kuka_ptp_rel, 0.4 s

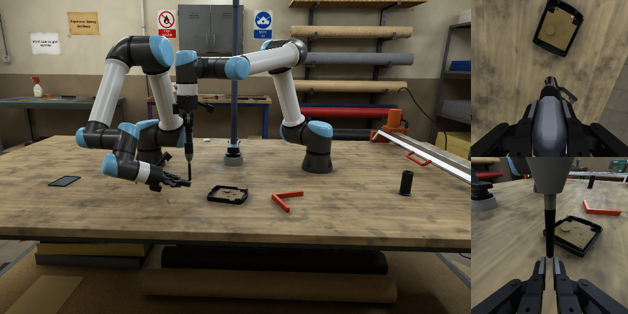R joints -9 26 116 86 44 26, 451 -171 823, -45 80 -38, 87 49 0, 10. L joints 45 26 74 99 90 147, 439 -148 1004, 0 1 -100, 98 20 0, 31. Camera 1589 66 1260, -96 -3 -28, -4 100 1

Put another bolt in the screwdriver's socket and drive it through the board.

R: PTP_REL {A1 -0.95, A2 -0.11, A3 -0.79, A4 -1.45, A5 0.79, A6 -0.75}
L: PTP_REL {A1 -0.01, A2 -0.02, A3 -0.07, A4 -0.09, A5 0.00, A6 -0.01}
L: GRIP(21.8)
